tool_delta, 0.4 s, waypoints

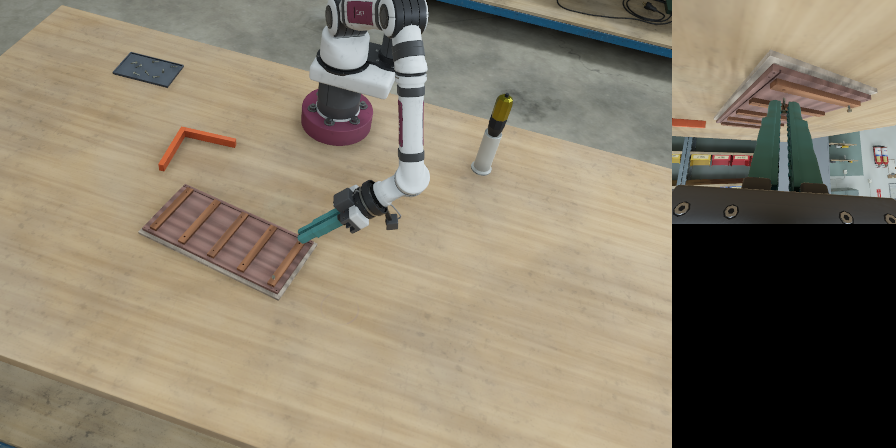R 25 971 824, -75 66 -3, 0 -5 -100, 6. Camera 1781, 7 75 66, 100 -9 0

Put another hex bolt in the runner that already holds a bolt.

R505499504500500500494
